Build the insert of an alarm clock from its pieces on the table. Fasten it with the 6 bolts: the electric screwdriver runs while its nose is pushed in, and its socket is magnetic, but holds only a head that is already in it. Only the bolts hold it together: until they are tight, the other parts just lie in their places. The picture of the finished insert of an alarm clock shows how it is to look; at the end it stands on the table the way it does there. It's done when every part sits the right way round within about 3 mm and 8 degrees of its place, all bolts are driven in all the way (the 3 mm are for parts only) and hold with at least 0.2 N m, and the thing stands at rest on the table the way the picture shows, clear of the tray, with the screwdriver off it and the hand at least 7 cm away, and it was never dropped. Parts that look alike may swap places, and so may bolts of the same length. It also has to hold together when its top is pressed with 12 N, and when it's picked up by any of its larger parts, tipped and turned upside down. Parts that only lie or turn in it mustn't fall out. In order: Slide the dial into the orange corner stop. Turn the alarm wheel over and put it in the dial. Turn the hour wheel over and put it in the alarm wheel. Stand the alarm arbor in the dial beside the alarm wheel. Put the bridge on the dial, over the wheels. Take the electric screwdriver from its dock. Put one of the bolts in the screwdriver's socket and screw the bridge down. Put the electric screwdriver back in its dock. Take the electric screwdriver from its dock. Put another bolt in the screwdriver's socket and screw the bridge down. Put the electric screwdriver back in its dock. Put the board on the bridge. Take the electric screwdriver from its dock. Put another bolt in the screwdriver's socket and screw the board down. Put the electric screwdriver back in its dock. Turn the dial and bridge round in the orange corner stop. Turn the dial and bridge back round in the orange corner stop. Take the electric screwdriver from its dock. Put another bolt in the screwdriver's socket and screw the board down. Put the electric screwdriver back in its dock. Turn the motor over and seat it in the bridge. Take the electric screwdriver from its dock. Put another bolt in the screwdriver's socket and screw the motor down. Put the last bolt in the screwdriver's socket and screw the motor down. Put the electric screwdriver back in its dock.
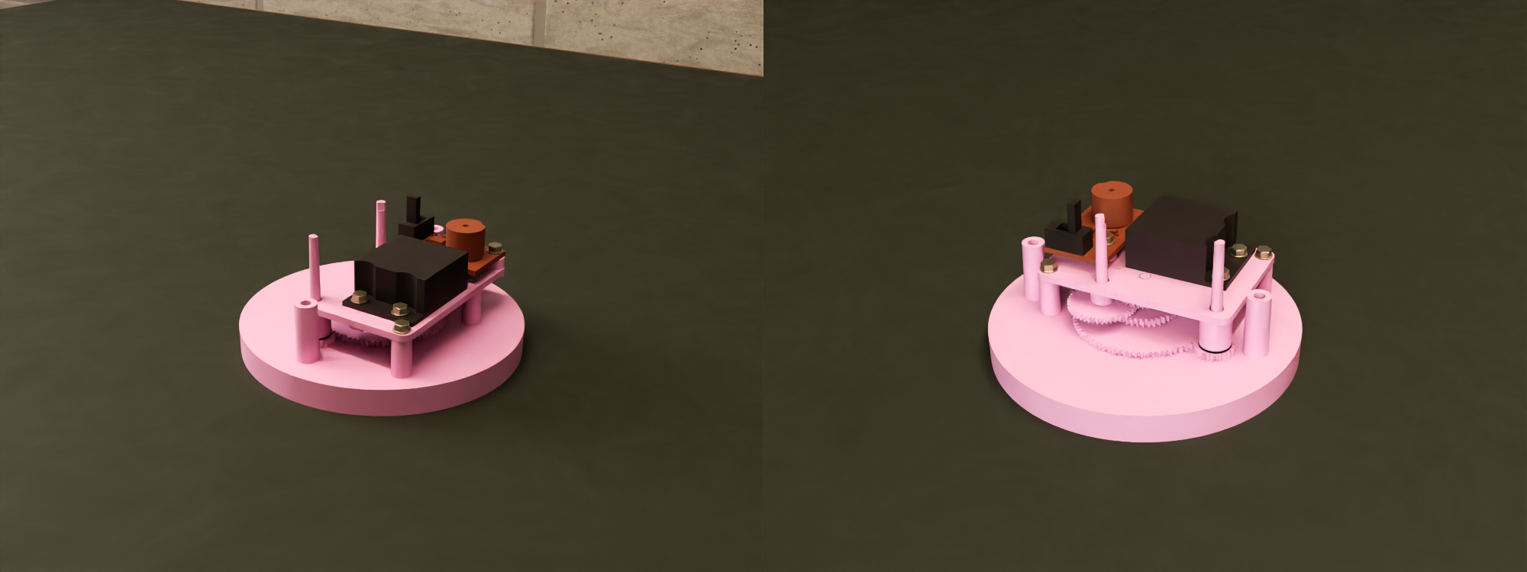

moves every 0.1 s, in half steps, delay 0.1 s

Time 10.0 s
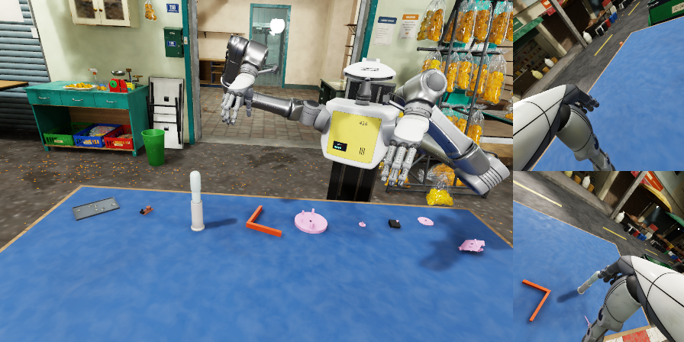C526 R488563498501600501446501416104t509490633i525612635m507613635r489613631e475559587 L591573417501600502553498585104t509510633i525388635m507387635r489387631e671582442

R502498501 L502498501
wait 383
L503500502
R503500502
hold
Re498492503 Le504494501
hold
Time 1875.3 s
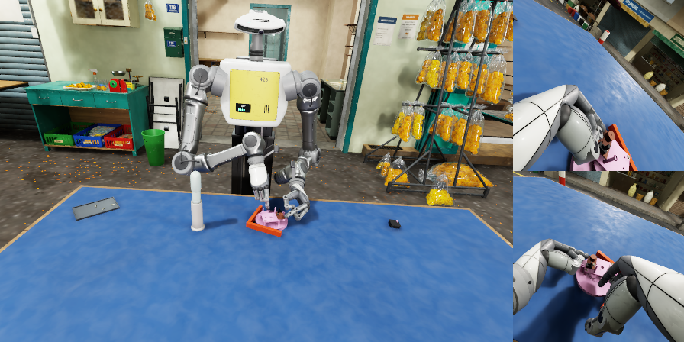C526 R516642491527595514496515401043t512510634i516592636m507547580r489544571e427628535 L535646467433535434426477563000t523452587i519448634m507453580r489457572e575637598

L505496503
L508494506
L515488510
L521482512
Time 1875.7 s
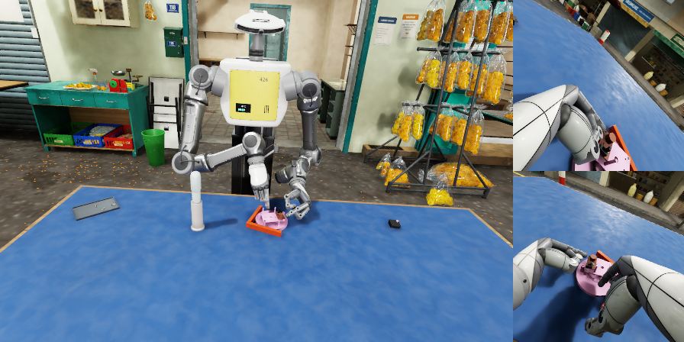C526 R516643491527595514496515401043t512510634i516592636m507547580r489544571e427628535 L536645468433534434426477563000t523452587i519448634m507453580r489457572e576637598

L529476515
L535468517e544488507
L541464519
L541464519
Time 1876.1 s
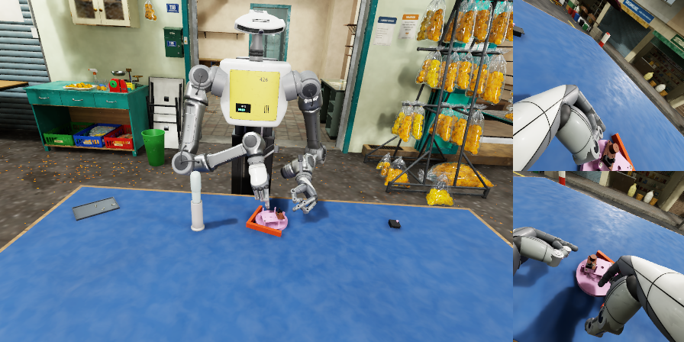C526 R516643491527595514496515401043t512510634i516592636m507547580r489544571e427628535 L543639471433535434426477563000t523452587i519448634m507453580r489457572e583635600

L533468516
L522472513
R499498502 L513480509
L505490506
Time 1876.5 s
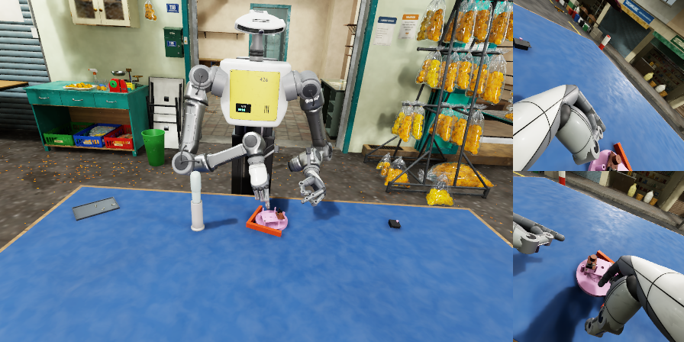C526 R516642491527595514496515401043t512510634i516592636m507547580r489544571e427628535 L550633474433535434426476563000t523452587i519448634m507453580r489457572e591632603

hold
hold
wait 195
Lt500500505i499493502m500500502
Lt497505527i500478505m499497519
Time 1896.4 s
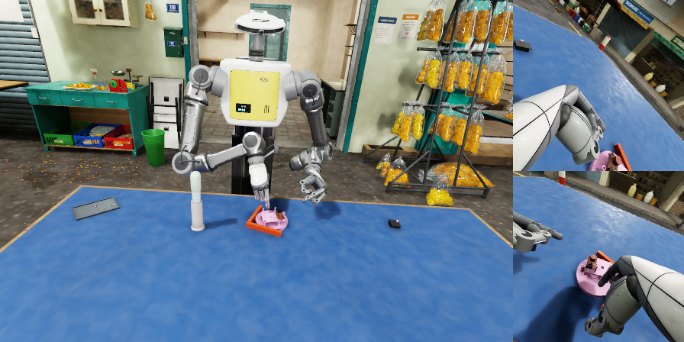C526 R516642491527595514496515401043t512510634i516592636m507547580r489544571e427628535 L550632474433535434426477563000t523452587i519448635m507453580r489457572e592632603

Lt491527544i500457503m498477543
Lt488553539i504450499m499454548
Lt490549521i506467498m501445535
Lt495532503i507480496m502458513
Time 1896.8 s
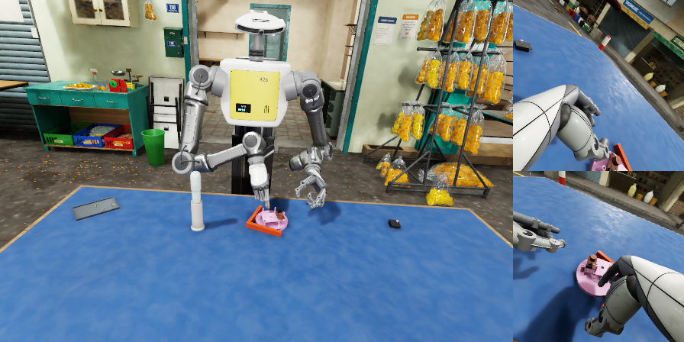C526 R516642491527595514496515401043t512510634i516592636m507547580r489544571e427628535 L550632474433535434426477563061t512488634i520400638m505422629r489457572e592632603

Lt498512498m502477502
Lt499505499m501490499
hold
hold
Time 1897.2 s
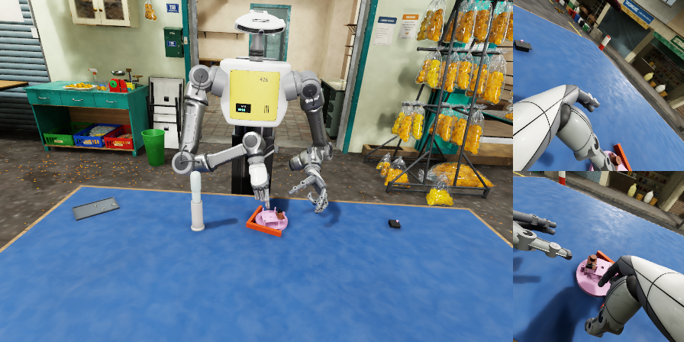C526 R516642491527595514496515401043t512510634i516592636m507547580r489544571e427628535 L550632474433535434426477563104t509509633i526388635m507389636r489457572e592632603

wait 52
R499494502 L494494501t501495501i500505501m500503500
R499486502 L488482499497504498500t501492501i500508501m500506500
R496474502e500492486 L477466494493508495500t502489500i500511500m500509500e517498475
R492458497494498501500 L464446489487514494500t502489500i500510500m500510500
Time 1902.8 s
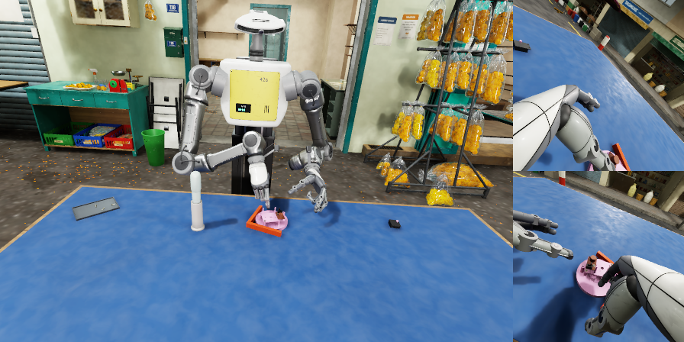C526 R516641491527595514496515401043t512510634i516592636m507547580r489544571e428628535 L549631474433534434426478564097t509505634i526393636m507391635r489457572e592632602

R484450491489494502500 L450430484484518491500t502490500i500510500m500511500
R473452483481488503500 L442424482482522490500t501495500i500505500m500511500e524502431
R466464476474486506500 L441420480481524492500t501495500i500504500m500505500
R461480472469484505500 L439418482481524492500t500501500i500499500m499500500
